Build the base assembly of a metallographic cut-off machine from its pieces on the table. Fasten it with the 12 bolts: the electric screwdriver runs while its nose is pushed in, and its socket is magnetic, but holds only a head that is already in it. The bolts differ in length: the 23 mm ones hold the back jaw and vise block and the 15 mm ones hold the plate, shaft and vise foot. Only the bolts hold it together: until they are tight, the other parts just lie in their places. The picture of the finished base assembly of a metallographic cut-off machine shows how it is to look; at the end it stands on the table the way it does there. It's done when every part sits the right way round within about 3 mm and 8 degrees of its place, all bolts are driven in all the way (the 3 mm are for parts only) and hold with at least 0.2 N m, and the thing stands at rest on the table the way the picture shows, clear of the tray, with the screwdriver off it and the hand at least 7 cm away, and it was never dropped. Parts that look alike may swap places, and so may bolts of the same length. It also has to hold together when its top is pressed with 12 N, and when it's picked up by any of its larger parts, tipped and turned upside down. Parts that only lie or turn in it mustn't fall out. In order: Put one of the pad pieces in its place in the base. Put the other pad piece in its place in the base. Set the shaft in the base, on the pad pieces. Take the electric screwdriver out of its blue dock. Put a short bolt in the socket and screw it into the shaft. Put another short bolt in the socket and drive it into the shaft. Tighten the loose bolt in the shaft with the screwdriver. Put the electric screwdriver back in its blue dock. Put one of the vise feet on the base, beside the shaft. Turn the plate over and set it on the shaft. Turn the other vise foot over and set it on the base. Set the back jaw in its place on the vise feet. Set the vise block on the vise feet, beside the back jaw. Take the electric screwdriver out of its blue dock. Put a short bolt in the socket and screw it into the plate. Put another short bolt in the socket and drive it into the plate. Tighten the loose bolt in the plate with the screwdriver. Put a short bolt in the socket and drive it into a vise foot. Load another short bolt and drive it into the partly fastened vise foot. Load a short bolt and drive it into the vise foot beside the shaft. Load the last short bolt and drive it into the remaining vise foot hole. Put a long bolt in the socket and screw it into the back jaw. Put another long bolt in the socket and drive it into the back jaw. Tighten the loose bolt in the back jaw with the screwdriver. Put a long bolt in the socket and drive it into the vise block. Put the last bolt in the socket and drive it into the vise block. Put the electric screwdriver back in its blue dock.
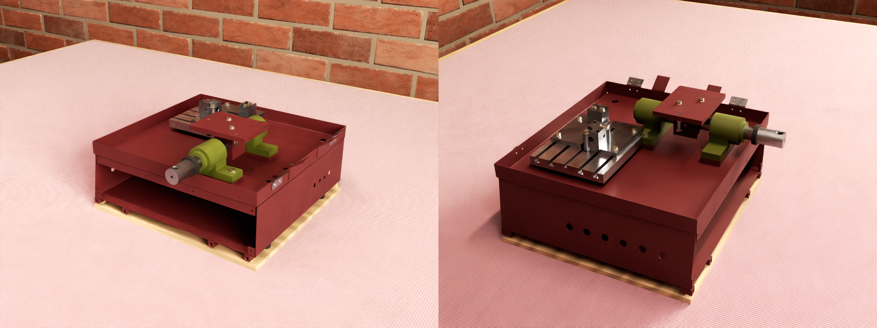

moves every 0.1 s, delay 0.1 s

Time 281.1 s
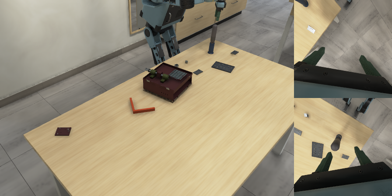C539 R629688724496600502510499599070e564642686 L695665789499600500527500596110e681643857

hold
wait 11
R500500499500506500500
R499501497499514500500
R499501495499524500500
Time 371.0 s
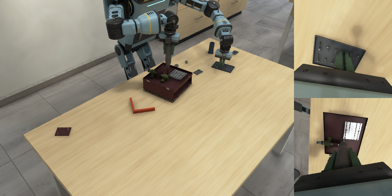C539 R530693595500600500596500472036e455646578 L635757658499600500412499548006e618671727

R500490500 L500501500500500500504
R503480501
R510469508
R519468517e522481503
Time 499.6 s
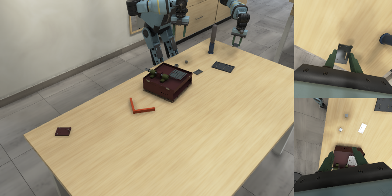C539 R550688649500600500596500472058e477647667 L674738715494600496407496537039e663672792

L489475496503456501500
L490476498502456500500
L491475498502457500500
R500500500 L491475498502457501500
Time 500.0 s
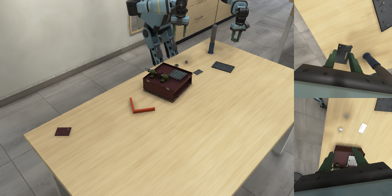C539 R550688648500600500596500472058e477647667 L669726713496600497407495465039e665667792

L491474497502457501500
L492476497502458500500
L493479498502463500500
L495484498501472500500
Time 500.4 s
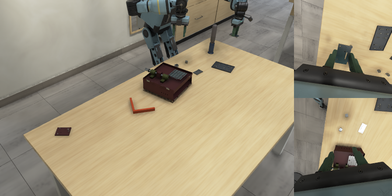C539 R550688648500600500596500472058e477647667 L666717712497600497439496421039e665664791

L497489499501481500500
L498495500501490500500
hold
hold
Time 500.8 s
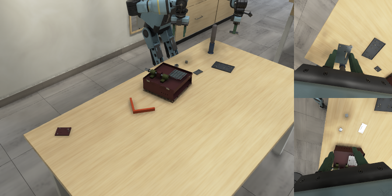C539 R550688648500600500596500472058e477647667 L664712712497600498467497406039e665662790

hold
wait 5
B500498500
B500496500
B500494500
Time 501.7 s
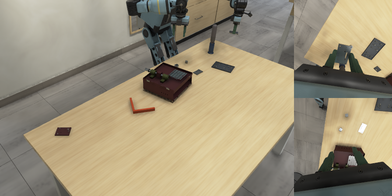C539 R550688648500600500596500472058e477647667 L664712712497600498467497406039e664662790

B500492500
B500490500
B500488500
B499485500
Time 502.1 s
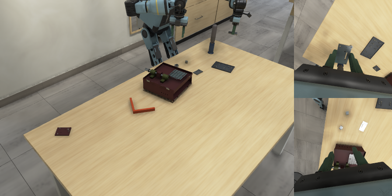C539 R547688646500600500596500472058e474647664 L661712709497600498467497406039e662662787

B499483500
B500482500
B500480500
B500478500
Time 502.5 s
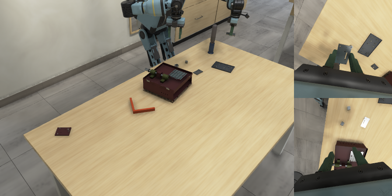C539 R542688640500600500596500472058e469647660 L656712704497600498467497406039e657662783

B499476500
B499474500
B499472500
B500471500
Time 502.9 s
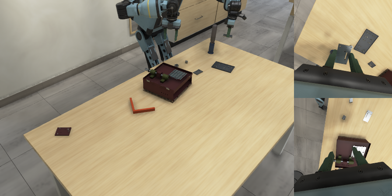C539 R534688633500600500596500472058e462647652 L648712696497600498467497406039e650662775

B500470500
B499469500
L500499500 B499467500
B499465500
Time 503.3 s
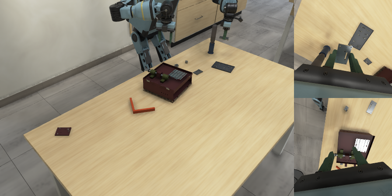C539 R525688624500600500596500472058e452647643 L639712687497600498467497406039e640662766

B500464500
B500463500
B499463500
B499462500
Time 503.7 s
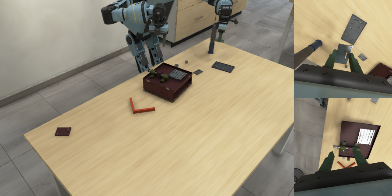C539 R513689612500600500596500472058e441647632 L627712676497600498467497406039e629662755

B499461499
B499461499
B499460500
B499459501
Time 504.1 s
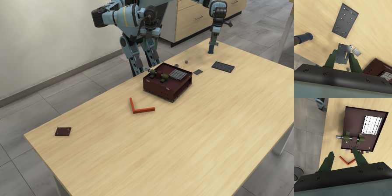C539 R501688601500600500596500472058e429647621 L615711664497600498466497406039e617662744

B499459500
B499460500
B500460500
B500460500
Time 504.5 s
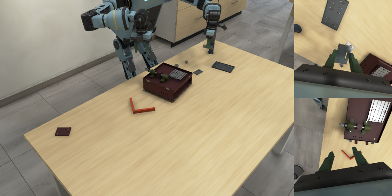C539 R488688589500600500596500472058e416647609 L602711652497600498467497406039e604662731

B499460500
B499460500
B499460500
B499461500
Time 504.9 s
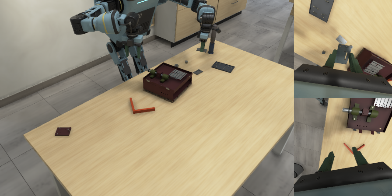C539 R475688576500600500596500472058e403647596 L589711640497600498467497406039e591662719

B499462500
B499463499
B500464499
B500465500
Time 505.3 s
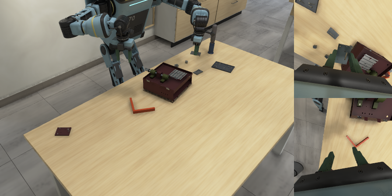C539 R463688565500600500596500472058e391647585 L577711628497600498466497406039e579662708

B499466501
B499467500
B499468500
B500470500
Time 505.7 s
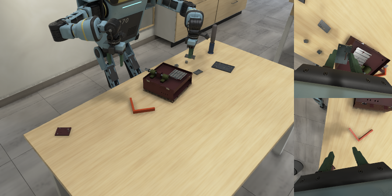C539 R453688555500600500596500472058e381647575 L567711618497600498466497406039e569662697

B500471500
B499473500
B499475500
B500476500
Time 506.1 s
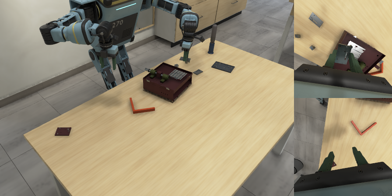C539 R444689546500600500596500472058e371647566 L558712609497600498467497406039e559662688

B500478500
B499480500
B499482500
B500484500
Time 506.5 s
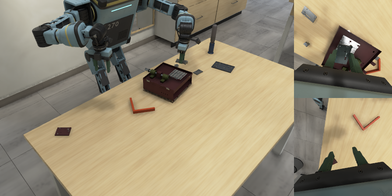C539 R437689539500600500596500472058e364647559 L551712603497600498467497406039e553662682

B500486500
B500488500
B500490500
B500493500
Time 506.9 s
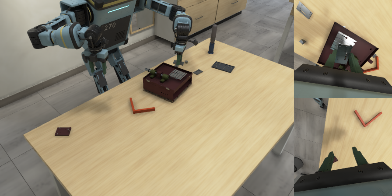C539 R433689535500600500596500472058e360647555 L547712599497600498467497406039e548662677

B500495500
B500497500
hold
hold
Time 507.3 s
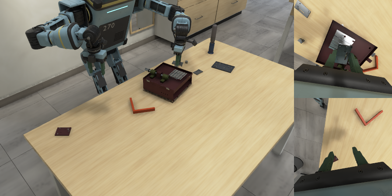C539 R432688534500600500596500472058e358647553 L546711597497600498467497406039e546662676

hold
hold
hold
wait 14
L499500500500494500500
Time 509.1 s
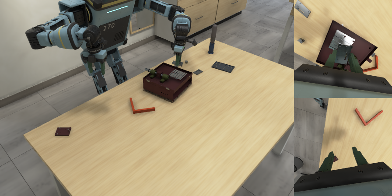C539 R432688534500600500596500472058e358647553 L546711597497600498467497406039e546662676

L498502500500486500500
L496504500501475500500
L494506500501465500500
L492508499501459500500
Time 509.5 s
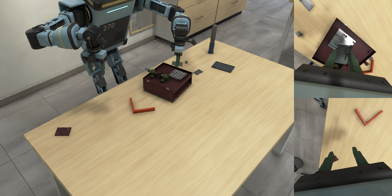C539 R432688534500600500596500472058e358647553 L545712597498600498487498401039e546663675

L492509500501457500500
L492509500501457500500
L492508500501457499500
L493512500501462500500
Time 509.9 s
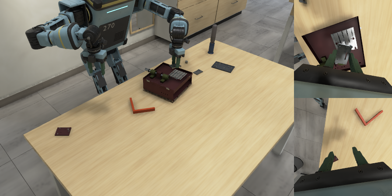C539 R432688534500600500596500472058e358647553 L542716597499600499548500412039e545667675

L495519500501472500500
L497520501500483500500
L499517501500492500500
L500511500
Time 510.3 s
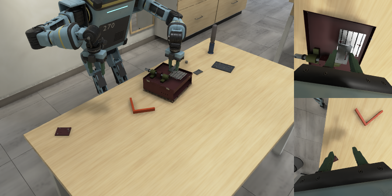C539 R432689534500600500596500472058e358647553 L539723597500600500581500441039e543671675

L500507500
L500505500
L500504500
hold
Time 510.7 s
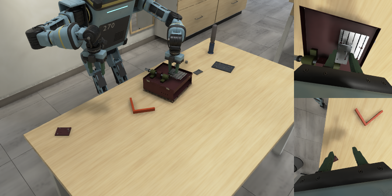C539 R432688534500600500596500472058e358647553 L539727598499600500582501442039e543673675

L500500499
hold
hold
hold
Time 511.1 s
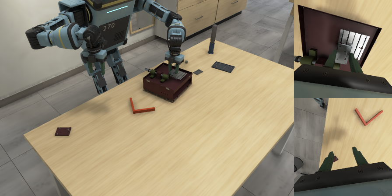C539 R432688534500600500596500472058e358647553 L539728597499600500582500442039e542673675

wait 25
L500501500498500501500
L500502501495500502500
L501503501494500503500
L501502501493500505500
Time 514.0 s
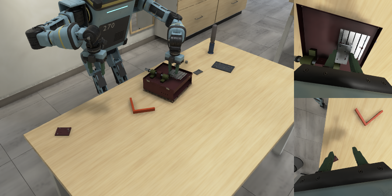C539 R432689534500600500596500472058e358647553 L539728597498600497582500442039e543674677

L500502501493500505500
L500502501494500504500
L500502500
L500502499499500501500
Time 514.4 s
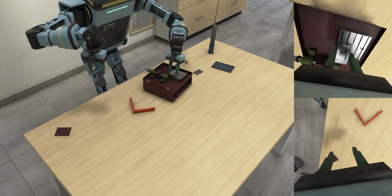C539 R432688534500600500596500472058e358647553 L540729598492599487582499442039e546677682

L500501499
L500501500
L501501501
hold
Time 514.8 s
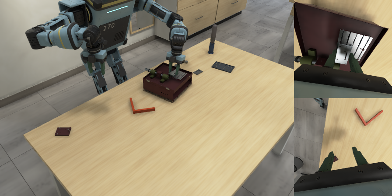C539 R432688534500600500596500472058e358647553 L540730597491599486582499442039e546678683

L501501502
hold
hold
hold
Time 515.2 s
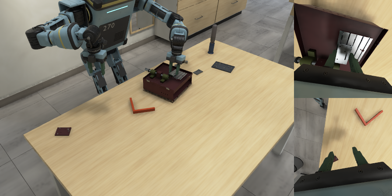C539 R432688534500600500596500472058e358647553 L540730598491599486582499442039e546678683

L501501502
hold
L501501501501499499500
L501501500503499499500
L500501500504500498500
L500502500505500497500
L500502500505500496500
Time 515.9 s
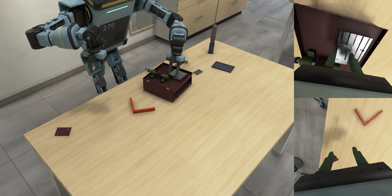C539 R432689534500600500596500472058e358647553 L540731598492599489582500442039e545677681

L500501500506500495500
L500501500506500495500
L501501501506500496500
hold
